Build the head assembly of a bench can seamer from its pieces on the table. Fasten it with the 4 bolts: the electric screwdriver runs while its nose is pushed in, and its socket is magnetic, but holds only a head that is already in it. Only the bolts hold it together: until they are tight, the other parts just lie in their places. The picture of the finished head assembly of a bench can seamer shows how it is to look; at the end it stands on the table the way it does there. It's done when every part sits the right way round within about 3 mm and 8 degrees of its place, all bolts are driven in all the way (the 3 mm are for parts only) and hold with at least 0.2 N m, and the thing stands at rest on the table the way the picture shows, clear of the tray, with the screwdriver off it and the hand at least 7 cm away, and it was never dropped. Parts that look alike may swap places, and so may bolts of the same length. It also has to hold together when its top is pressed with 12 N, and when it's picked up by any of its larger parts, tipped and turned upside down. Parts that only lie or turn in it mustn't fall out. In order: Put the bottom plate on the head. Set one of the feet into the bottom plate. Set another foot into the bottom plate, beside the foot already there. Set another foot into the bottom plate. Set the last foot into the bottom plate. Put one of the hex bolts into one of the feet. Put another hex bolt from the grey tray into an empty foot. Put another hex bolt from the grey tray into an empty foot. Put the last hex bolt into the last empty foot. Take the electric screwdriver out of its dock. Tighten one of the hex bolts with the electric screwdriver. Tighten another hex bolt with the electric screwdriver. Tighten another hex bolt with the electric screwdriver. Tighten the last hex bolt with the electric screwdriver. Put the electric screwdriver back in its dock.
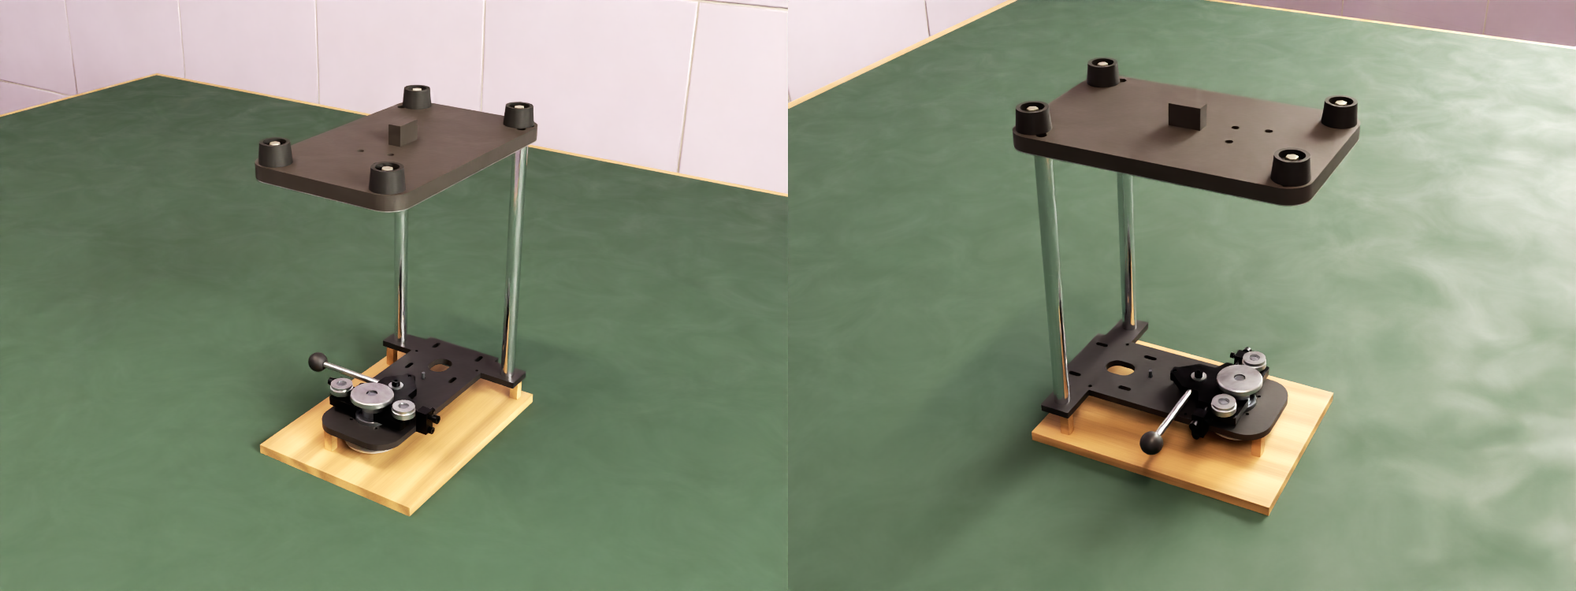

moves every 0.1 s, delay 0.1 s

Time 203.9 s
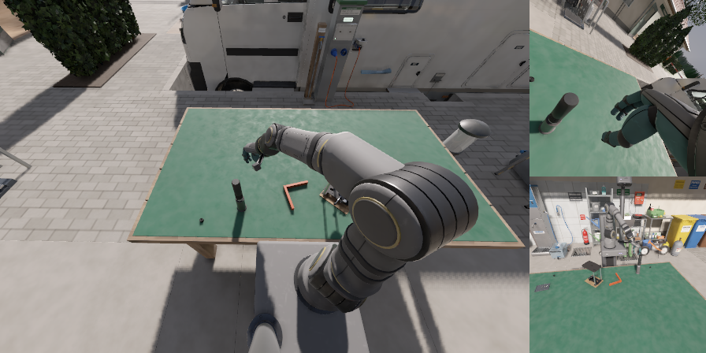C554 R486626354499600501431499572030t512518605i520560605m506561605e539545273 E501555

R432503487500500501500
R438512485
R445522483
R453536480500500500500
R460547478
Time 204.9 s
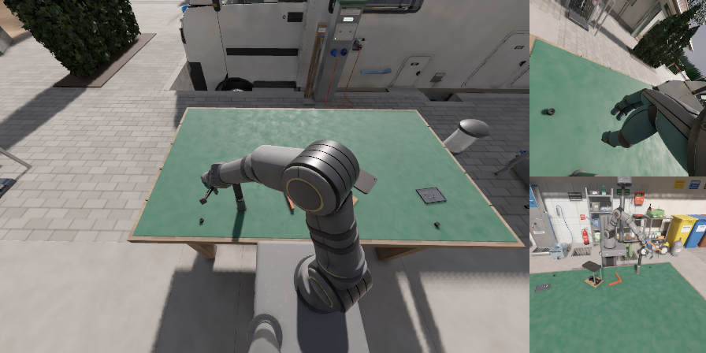C554 R448651340499600500431500572030t512518605i520560605m506561605e520553289 E501555

R471558475
R471554476
R470552477
R472547480
R476543483e462546470
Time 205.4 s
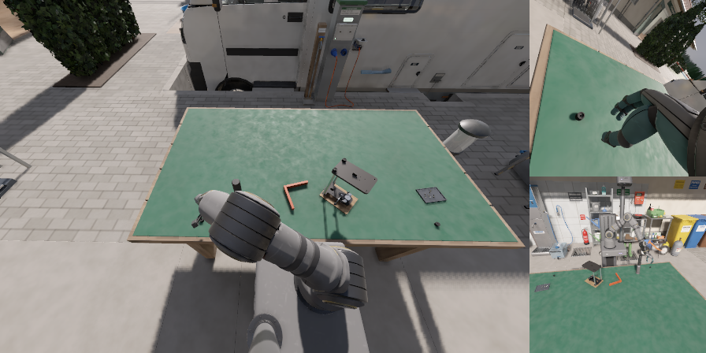C554 R434674329500600499431501572030t512518605i520560605m506561605e491566274 E501555

R482535488
R489525492
R494514496
R498507498
hold
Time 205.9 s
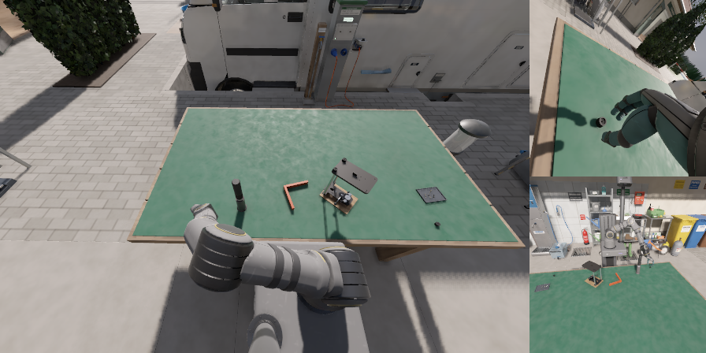C554 R434686323499600500431500573030t512518605i520560605m506561605e486580265 E501555

hold
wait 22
R500500501
R499503502
R497506502
R496511503
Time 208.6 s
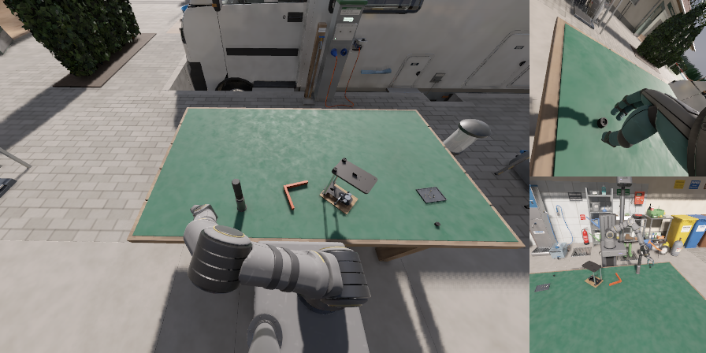C554 R433687323499600500431499573030t512518605i520560605m506561605e485581264 E501555

R495513503
R495515504499499500500
R496514503
R498512502
R499508501500500500500
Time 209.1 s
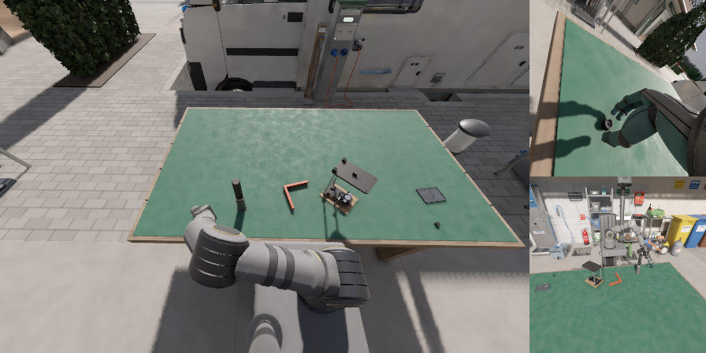C554 R431692324500600500431500572030t512518605i520560605m506561605e483586266 E501555

hold
R500502501
hold
hold
hold
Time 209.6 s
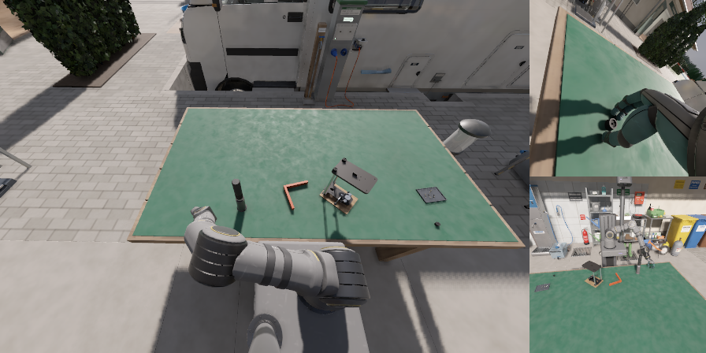C554 R431694324500600500431500572030t512518605i520560605m506561605e482588266 E501555

Rt500507500i500495500m500495500
hold
Rt500507499i500494500m500495500
Rt500507499i500494500m500495500
Rt500506500i500494500m500495500
Ri500494500m500495500
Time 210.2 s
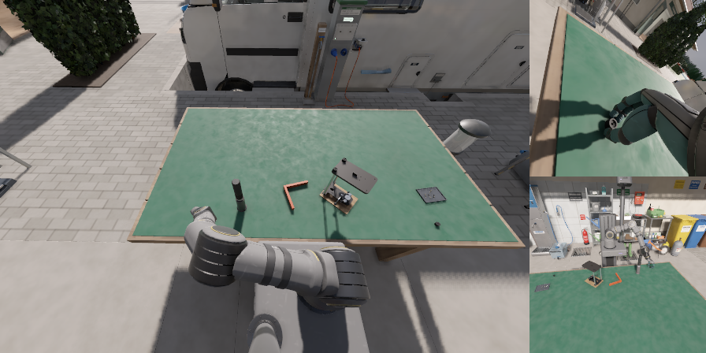C554 R431694324500600500431500572017t512525605i520554606m506555605e482588267 E501555

Rt500499500i500498500m500495500
Rt501503499i499498499m500499499
Rt501506498i499497499m500499499
hold
Rm500498499
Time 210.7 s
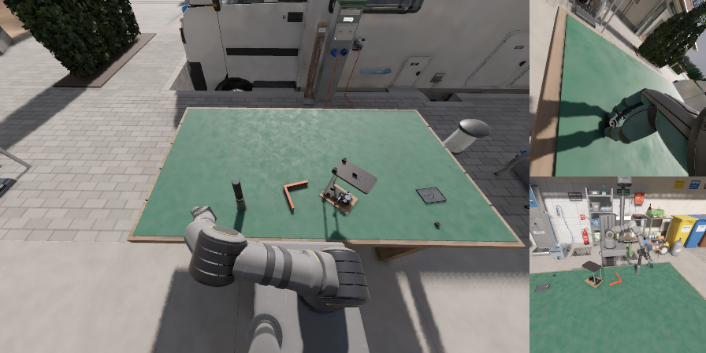C554 R431694324500600500431500572012t512526605i520551606m506552605e482588266 E501555

hold
R501499501
R501498501
R501495501
R501492501i499496499e501495498
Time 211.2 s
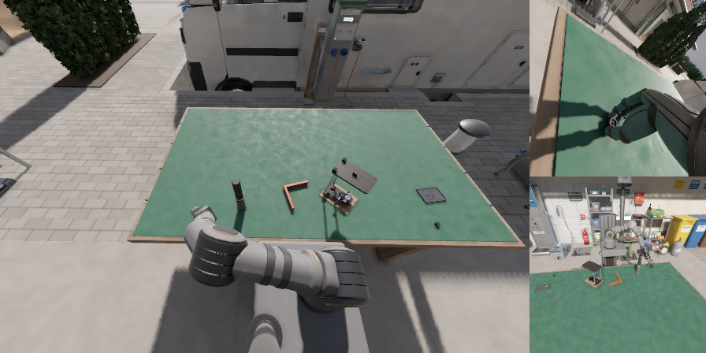C554 R431694325500600500431500572012t512527605i520551606m506552605e482588267 E501555

R501490500
R501489500
R501490500
R501491500
R501493500
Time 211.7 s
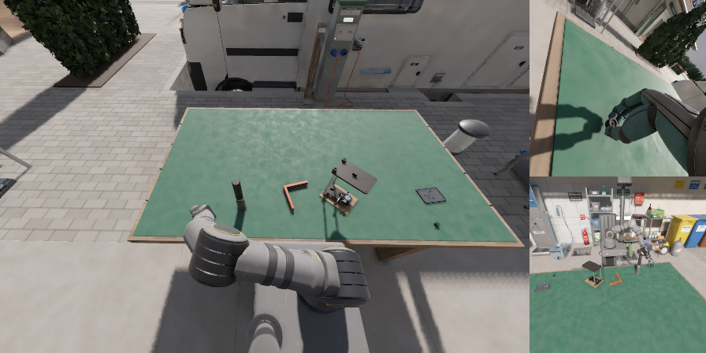C554 R425690326500600500431500572012t512527605i520551606m506552605e478585268 E501555

hold
hold
hold
hold
Rt500505499
hold
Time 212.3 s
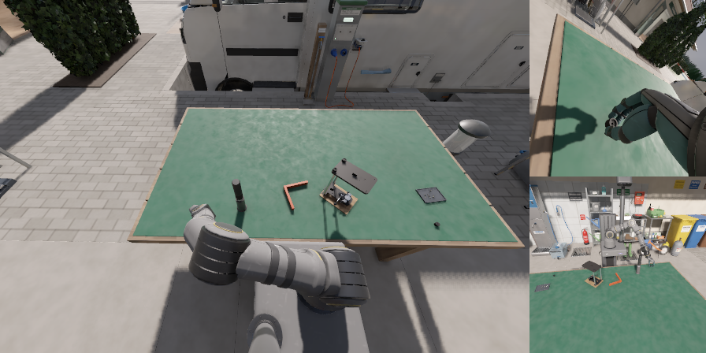C554 R425689326500600500431500572012t512527605i520551606m506552605e479583269 E501555

hold
Ri500497499
hold
hold
hold
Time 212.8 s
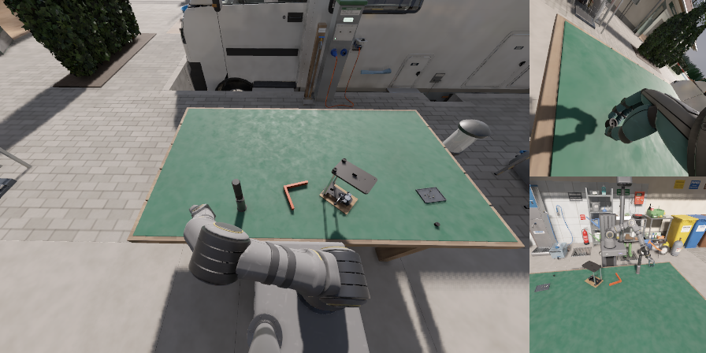C554 R425689326500600500431500572012t512527605i521551606m506552605e479583269 E501555

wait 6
Rt501506499
hold
Rm499498500
hold
hold
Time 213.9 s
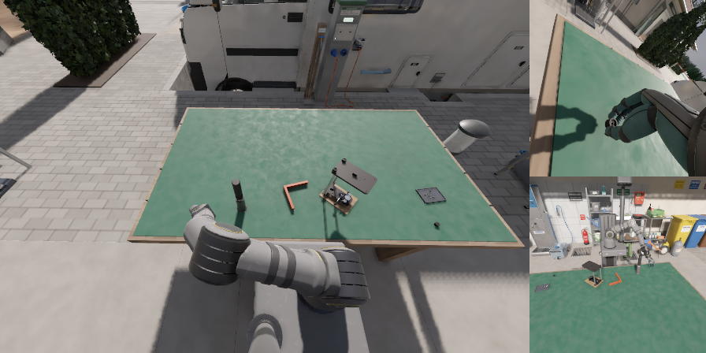C554 R425689326500600500431500572011t512527605i521551606m505552605e479583269 E501555

hold
hold
hold
hold
hold
hold
hold
hold
hold
hold
Ri499496499
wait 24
R502496501500501500500
R503491503500502500500
R505483505500504500500
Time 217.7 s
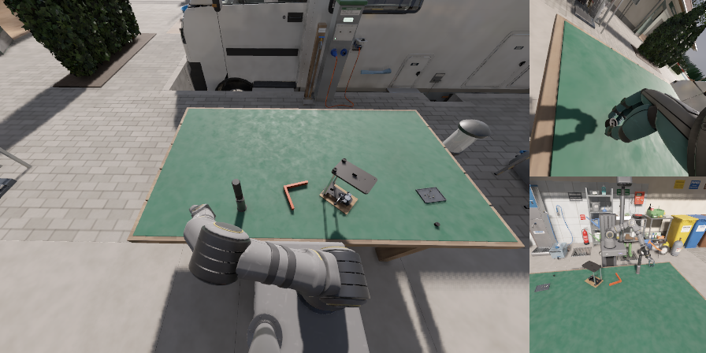C554 R426688326500600500431500572011t512528605i521551606m505552606e479583269 E501555

R507476507500506500500
R510465509500508501500
R513456511500510501500
R515447514499512500500
R517441516499514500500
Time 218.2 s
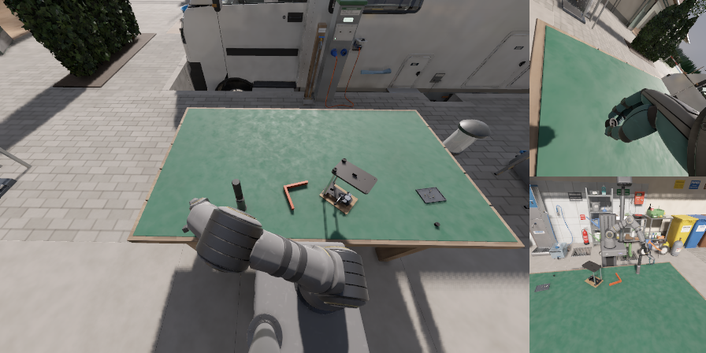C554 R429677329499600500438500579011t512528605i521551606m505552606e484574272 E501555

R519435518499515500500
R521432517499516500500
R522432516499516500500
R523435516499516500500
R526440516500516500500
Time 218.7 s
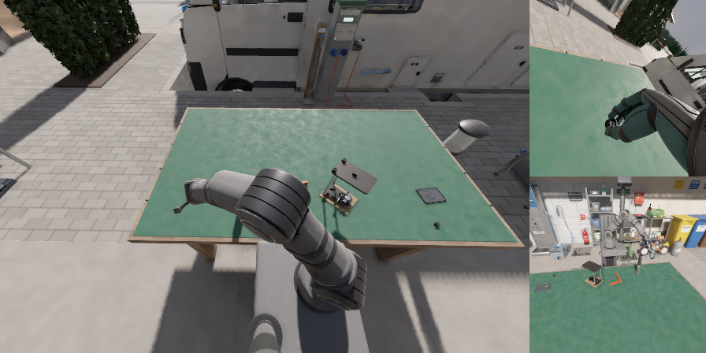C554 R438652336498600499456500590011t512528605i521551606m505552606e503559280 E501555

R530447516500516500500
R537456515500516500500
R544465514499516500500
R552475512499516500500
R559482511499516500500
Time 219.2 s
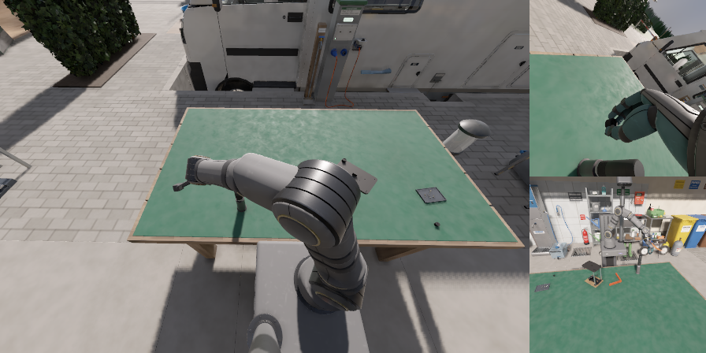C554 R451634342498600499476500597011t512528605i521551606m505552606e516551277 E501555

R566489511500516500500
R570495511500516500500
R572499511500516500500
R572500511499516500500
R571500511499516500500
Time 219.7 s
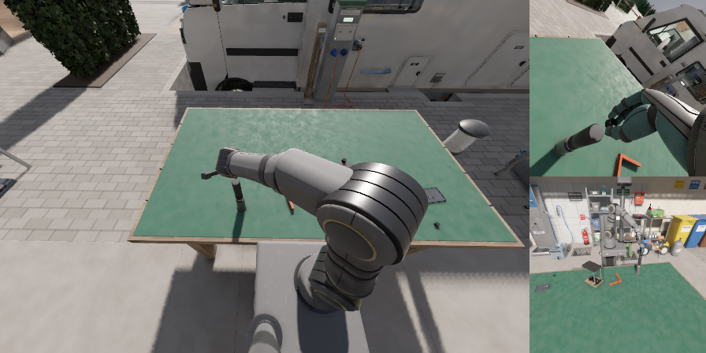C554 R476631347497600499497500600011t512528605i521551606m505552606e529546272 E501555

R570500510500516500500
R570500510500516500500
R571500509500516500500
R570500509500516500500
R570500509500516500500
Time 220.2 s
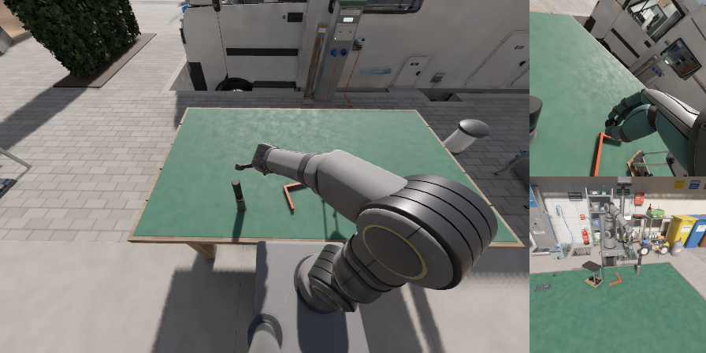C554 R503631351496600500518501598011t512528605i521551606m505552606e539545267 E501555

R571501509500516500500
R573501509500516500500
R573501509500517501500
R573500509500517500500
R571500509500516500500
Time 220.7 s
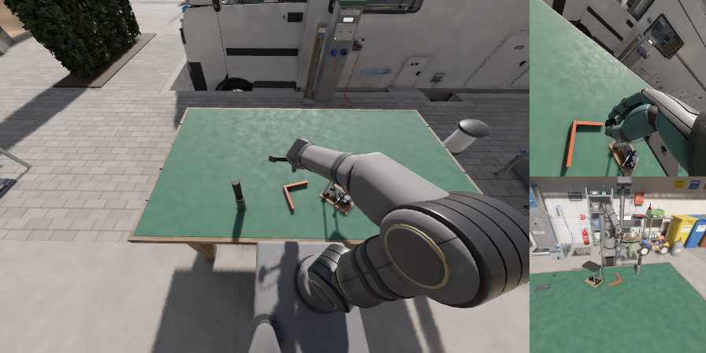C554 R530631354495600501539501592011t512528605i521551606m505552606e544545264 E501555

R570500509500516500500
R569501509500516500500
R568501509500516500500
R566501509500515500500
R565500509500515500500
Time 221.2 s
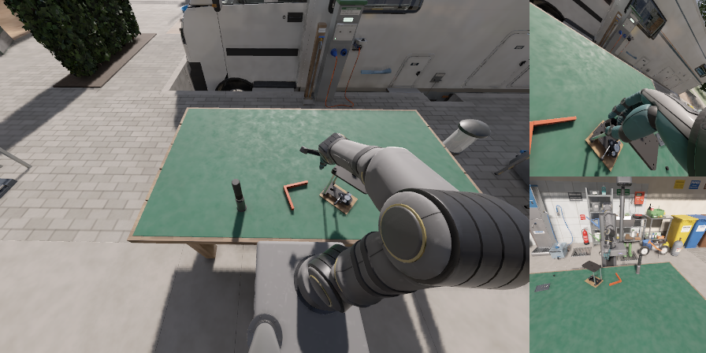C554 R557631358494600502558502582011t512528605i521551606m505552606e544545265 E501555

R564500508501514500500
R563500506501514500500
R561502504501514500500
R559504501501514500500
R559507497500514499500
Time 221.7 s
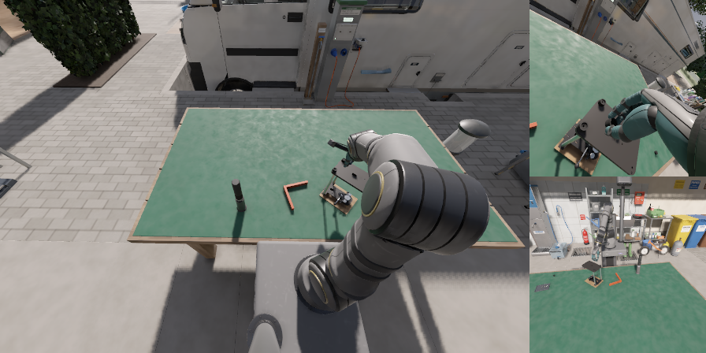C554 R581632360494600503572502569011t512528605i521551606m505552606e542546274 E501555

R558510492500514499500e499508528
R555513488500513500500
R550516486501512500500
R542517485501511500500
R534518486501509500500
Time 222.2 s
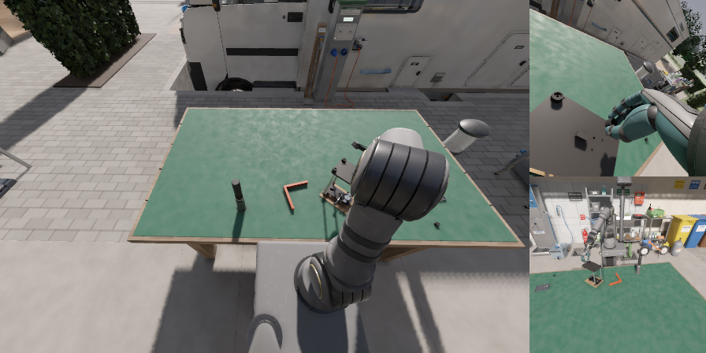C554 R602636357495600505583502555011t512528605i521551606m505552606e542548285 E501555

R525517489500507500500
R517516493
R510512496500503499500
R505509498
R502505499t500505498
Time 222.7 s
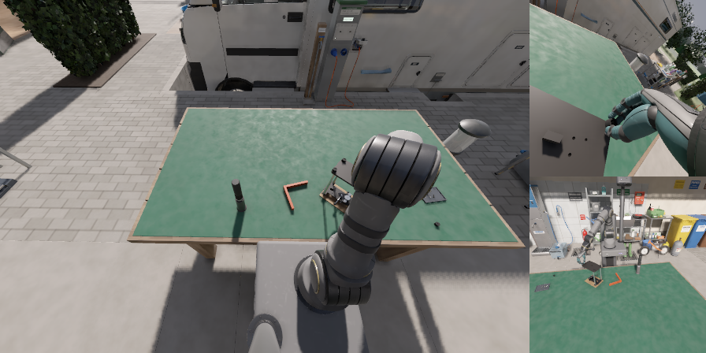C554 R611642353496600505587501549011t512528605i521551606m505552606e545551290 E501555

hold
hold
hold
Rt501505499
hold
